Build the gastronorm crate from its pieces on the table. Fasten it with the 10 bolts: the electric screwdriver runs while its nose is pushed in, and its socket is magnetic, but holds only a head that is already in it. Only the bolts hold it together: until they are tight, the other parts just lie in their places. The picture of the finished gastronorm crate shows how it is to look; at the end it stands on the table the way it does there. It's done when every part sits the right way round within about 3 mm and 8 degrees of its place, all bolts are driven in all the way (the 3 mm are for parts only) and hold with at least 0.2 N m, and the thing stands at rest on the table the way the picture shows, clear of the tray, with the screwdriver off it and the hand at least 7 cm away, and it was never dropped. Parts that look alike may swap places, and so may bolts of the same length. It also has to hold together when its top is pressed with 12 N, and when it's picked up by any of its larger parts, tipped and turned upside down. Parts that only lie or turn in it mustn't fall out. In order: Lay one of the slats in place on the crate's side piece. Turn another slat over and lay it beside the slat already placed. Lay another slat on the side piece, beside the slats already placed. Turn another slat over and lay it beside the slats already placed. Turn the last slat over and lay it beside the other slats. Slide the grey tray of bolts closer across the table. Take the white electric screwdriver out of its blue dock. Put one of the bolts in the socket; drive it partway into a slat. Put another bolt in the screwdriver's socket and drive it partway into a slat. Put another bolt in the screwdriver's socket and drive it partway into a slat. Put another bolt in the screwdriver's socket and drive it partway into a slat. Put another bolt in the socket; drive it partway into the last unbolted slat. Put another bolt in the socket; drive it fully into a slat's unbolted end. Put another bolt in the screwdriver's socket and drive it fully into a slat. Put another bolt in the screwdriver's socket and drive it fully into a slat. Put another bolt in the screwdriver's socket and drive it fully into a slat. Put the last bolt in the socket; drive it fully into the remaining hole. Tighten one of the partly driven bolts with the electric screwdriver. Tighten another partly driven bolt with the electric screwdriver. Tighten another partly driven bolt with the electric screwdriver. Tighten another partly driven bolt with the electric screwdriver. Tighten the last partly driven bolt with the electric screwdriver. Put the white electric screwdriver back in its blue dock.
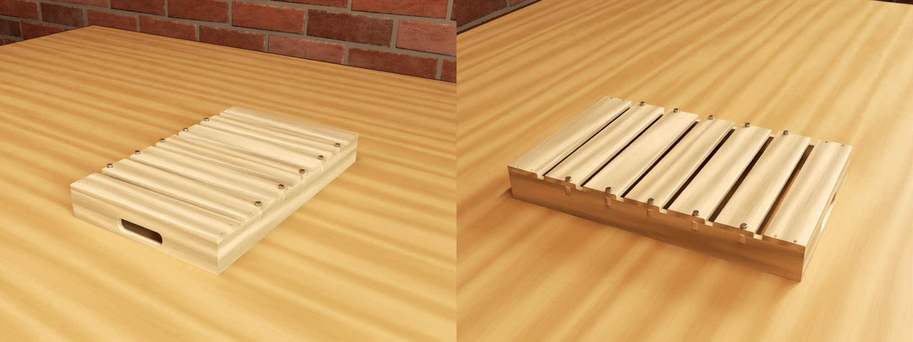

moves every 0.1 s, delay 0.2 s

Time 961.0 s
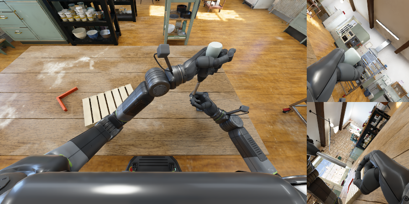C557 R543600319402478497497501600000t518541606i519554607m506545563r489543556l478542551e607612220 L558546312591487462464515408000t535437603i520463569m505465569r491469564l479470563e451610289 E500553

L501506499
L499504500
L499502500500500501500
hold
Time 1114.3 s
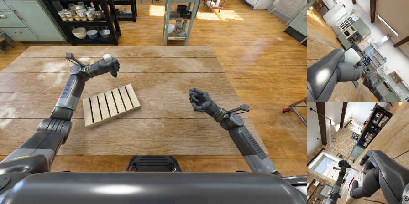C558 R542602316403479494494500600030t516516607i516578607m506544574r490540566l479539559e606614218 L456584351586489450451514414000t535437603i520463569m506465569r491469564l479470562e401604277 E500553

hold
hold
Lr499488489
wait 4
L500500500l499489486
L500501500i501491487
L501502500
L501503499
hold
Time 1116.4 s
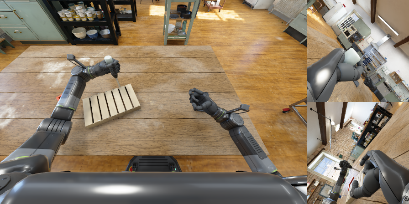C558 R544600319403479494494500600030t516516607i516578607m506544574r490540566l479539559e608611222 L459584355586489450451514414000t535437603i520463569m505465569r491469564l478470562e403602282 E500553

hold
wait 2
L500499499
L500500499
L500501499m500489491
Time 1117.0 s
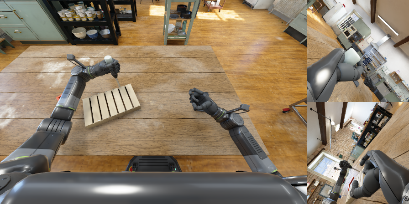C558 R544600319402479494494500600030t516516607i516578607m506544574r490540566l479539559e608611222 L459584355586489450451514414000t535437603i520463569m505465569r491469564l478470562e403602282 E500553

L500502499
L500503499
L500504500
L499504500500500500500
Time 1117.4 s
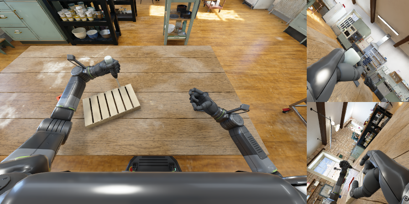C557 R544600319403478494494500600030t516516607i516578607m506544574r490540566l479539559e608611222 L459584355586490450451514414000t535437603i520463569m505465569r491469564l479470562e403602282 E500553

hold
L499504501
hold
L499503501l499489485
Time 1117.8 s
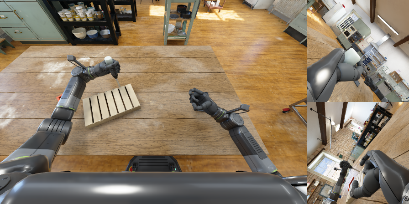C558 R545599315403478493493500600030t516516607i516578607m506544574r490540566l479539559e610611219 L459584350586490451452515413000t535437603i520463569m505465569r491469564l479470562e404601276 E500553

L500503500
hold
L499503501
hold
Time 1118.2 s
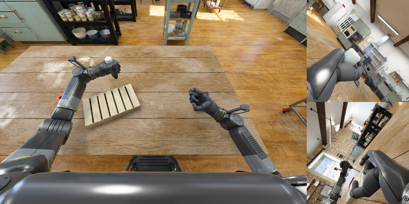C558 R545599315403478493493500600030t516516607i516578607m506544574r490540566l479539559e610611219 L459584349586490451452515413000t535437603i520463569m505465569r491469564l478470562e404601276 E500553

hold
L499503500
hold
hold
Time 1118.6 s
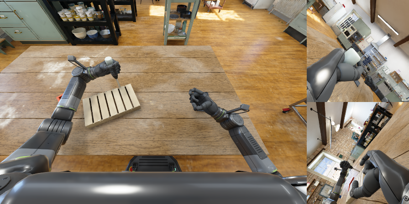C558 R545599315403478493493500600030t516516607i516578607m506544574r490540566l479539559e610610219 L459584350586490451452515413000t535437603i520463569m505465569r491469564l478470562e404601276 E500553

L499503501m500489490
hold
hold
L499503501
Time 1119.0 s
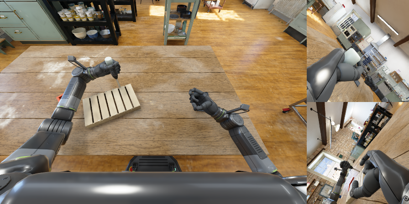C558 R545599315403478493493500600030t516516607i516578607m506544574r490540566l479539559e610610219 L459585349586490451452515413000t535437603i520463569m506465569r491469564l478470562e405601276 E500553

hold
Lr498488489
L499503501
hold
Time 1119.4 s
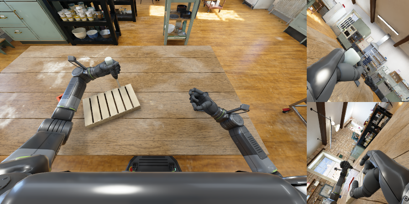C558 R545599315403478493493500600030t516516607i516578607m506544574r490540566l479539559e610610219 L459585350586490451452515413000t535437603i520463569m506465569r491469564l478470562e405601276 E500553

hold
L500503500
hold
Li501491486
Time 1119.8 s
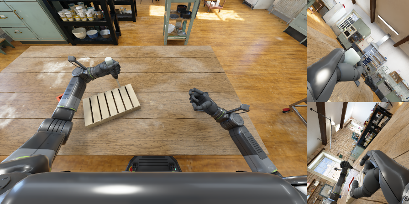C558 R545599315403478493493500600030t516516607i516578607m506544574r490540566l479539559e610610219 L459585350586490451452515413000t535437603i520463569m506465569r491469564l478470562e405601276 E500553

L499504500
hold
hold
L499503501
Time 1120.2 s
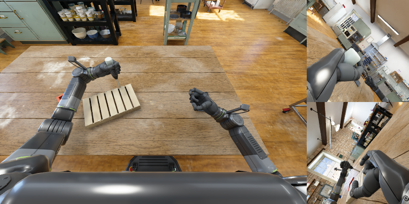C558 R545599315403478493493500600030t516516607i516578607m506544574r490540566l479539559e610610219 L459585349587490451452515413000t535437603i520463569m506465569r491469564l478470562e405601276 E500553

Ll499489484
hold
hold
hold
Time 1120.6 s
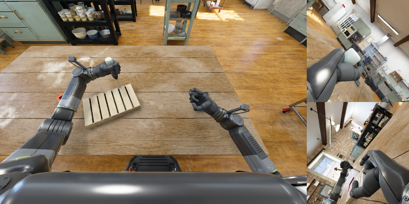C558 R545599315403478493493500600030t516516607i516578607m506544574r490540566l479539559e610611219 L459585349586490451452515413000t535437603i520463569m506465569r491469564l478470562e405601276 E500553

Lr499488490
hold
Ll500489485
hold
Lm499488491
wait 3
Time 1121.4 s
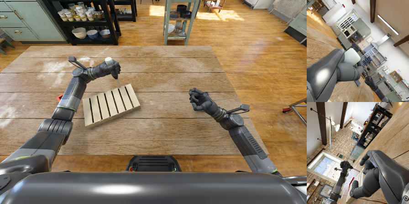C558 R545599315403478493493500600030t516516607i516578607m506544574r490540566l479539559e610610219 L459585349586490451452515413000t535437603i520463569m505465569r491469564l479470562e405601276 E500553

hold
hold
hold
hold
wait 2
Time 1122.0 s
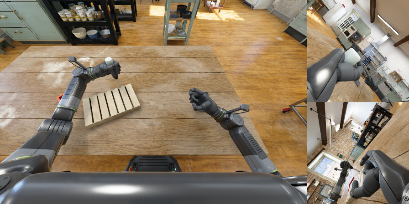C558 R545599315403478493493500600030t516516607i516578607m506544574r490540566l479539559e610610219 L459585349586490451452515413000t535437603i520463569m505465569r491469564l479470562e405601276 E500553

L499503500500500500500
L500502499501500500500i501491487l499489485
L500502497502500501500
L501502495503500501500
L502502493504500502500
L503504489507500503500m500489490
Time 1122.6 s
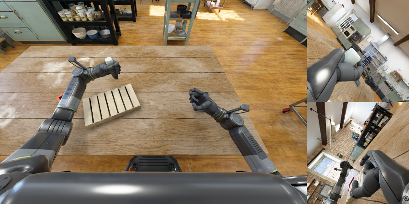C558 R545599315403478493493500600030t516516607i516578607m506544574r490540566l479539559e610610219 L460585348586492450452516414000t535437603i520463569m505465569r491469564l478470562e404602275 E500553

L504506484510500504500
L506508480513500505500
L507510478515500506500
L508512477516500506500
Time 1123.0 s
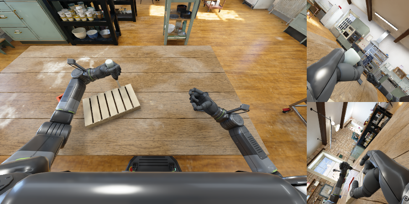C557 R544600319403478494494500600030t516516607i516578607m506544574r490540566l479539559e608611222 L461588348586502449450524417000t535437603i520463569m505465569r491469564l478470562e401605277 E500553

L507513478516500506500e494505483
L506511481515500506500
L505508484512500505500
L504502489508500503500
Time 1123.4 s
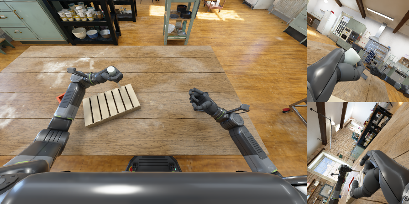C557 R544600319403478494494500600030t516516607i516578607m506544574r490540566l479539559e608611222 L464593339585520451447538424000t535437603i520463569m506465569r491469564l478470562e399607270 E500553

L502496492505500502500
L501494495r498488490
L501494497
L501495499
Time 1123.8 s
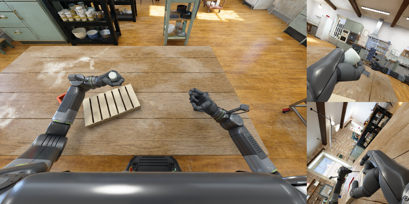C558 R542602316403478494494500600030t516516607i516578607m506544574r490540566l479539559e606614218 L463597331584528454446543428000t535437603i520463569m506465569r491469564l478470562e396611263 E500553

hold
hold
Ll500489485
hold
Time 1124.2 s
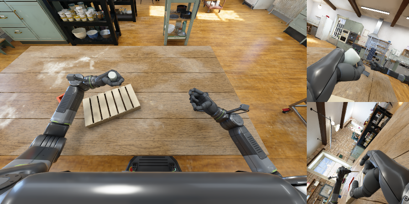C558 R542602316403479494494500600030t516516607i516578607m506544574r490540566l479539559e606614218 L464596331584528454446543428000t535437603i520463569m506465569r491469564l479470562e396610263 E500553

hold
Lm500489491
hold
hold
L500499499501500501500
hold
hold
L499498500
Lr499488489
hold
L500499500
hold
Li500491487m499489491
Ll499489485
hold
hold
hold
hold
Li501491487
hold
hold
hold
hold
hold
Lm500489491
hold
Lr498488490
hold
Ll500489485
Lr499488490
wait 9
Li501491487
hold
Lm500489490
hold
Ll499489485
hold
hold
hold
hold
L499497501500499501500
L497495503498498502500
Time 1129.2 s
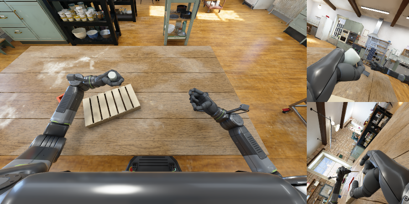C558 R542602316403479494494500600030t516516607i516578607m506544574r490540566l479539559e606614218 L463596330584528454446543428000t535437603i520463569m506465569r491469564l478470562e396610263 E500553

L493492506494496503500
L490488509491495504500
L487486511489495503500
L485485513488495501500
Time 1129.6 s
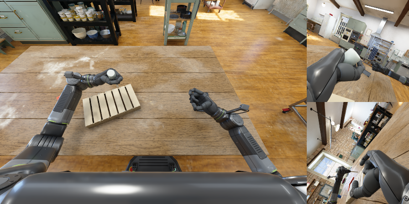C558 R542602316403479494494500600030t516516607i516578607m506544574r490540566l479539559e606614218 L461593333586527456449536422000t535437603i520463569m506465569r491469564l478470562e393608263 E500553

L484485515488497498500
L484486516488499495500
L484487515489501492500
L483489514489503489500m500489491
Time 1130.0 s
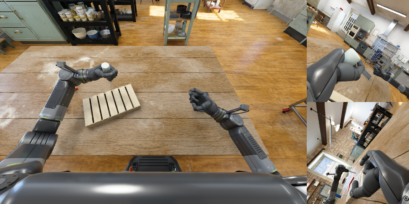C558 R542602316403479494494500600030t516516607i516578607m506544574r490540566l479539559e606614218 L455587339588516456453523415000t535437603i520463569m506465569r491469564l478470562e391604266 E500553

L483490513490504489500
L484492512491504491500l500489485
L488495508494502494500
L493499504496501496500
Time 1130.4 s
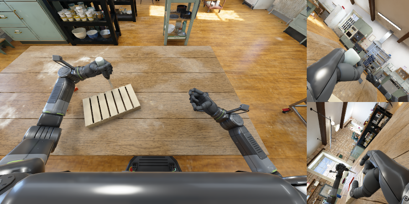C558 R542602316403479494494500600030t516516607i516578607m506544574r490540566l479539559e606614218 L448583344587496451452517414000t535437603i520463569m506465569r491469564l478470562e394603271 E500553

L496502501498501498500
L499502500r498488489e499498501
L500502500
Lm499489491
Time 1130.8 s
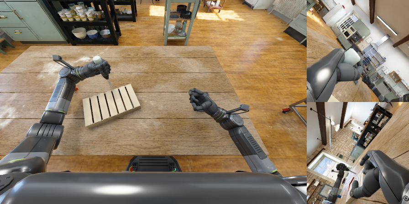C558 R542602316403479494494500600030t516516607i516578607m506544574r490540566l479539559e606614218 L446584346586489450452515414000t535437603i520463569m506465569r491469564l479470562e395603272 E500553

hold
L501499499
hold
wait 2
Lr499488490
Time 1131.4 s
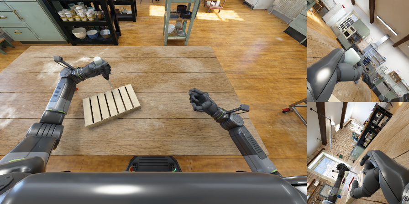C558 R542602316403479494494500600030t516516607i516578607m506544574r490540566l479539559e606614218 L446584346586490450452515414000t535437603i520463569m505465569r491469564l478470562e395603272 E500553

Ll499489485
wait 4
L500500500
L501501500
L501502499m500489491
L501502499
L501502499
hold
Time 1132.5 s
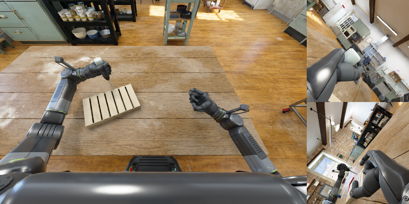C558 R542602316403479494494500600030t516516607i516578607m506544574r490540566l479539559e606614218 L446586346586490450452515414000t535437603i520463569m505465569r491469564l478470562e395603272 E500553

L501500499500500501500
hold
hold
L500499500l500489485
hold
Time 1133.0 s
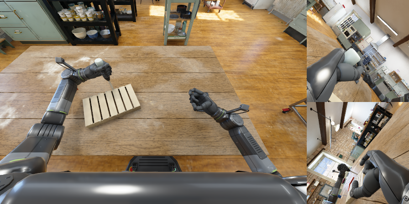C558 R542602316403479494494500600030t516516607i516578607m506544574r490540566l479539559e606614218 L446586346586490450452515414000t535437603i520463569m505465569r491469564l478470562e395604272 E500553

hold
hold
Lm500489490
hold
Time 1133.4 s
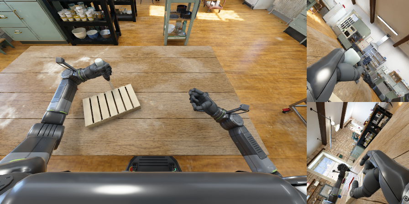C558 R542602316403479494494500600030t516516607i516578607m506544574r490540566l479539559e606614218 L446586346586490450452515414000t535437603i520463569m505465569r491469564l479470562e395604272 E500553

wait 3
L500499499
L500500499
L500501499
L500502500
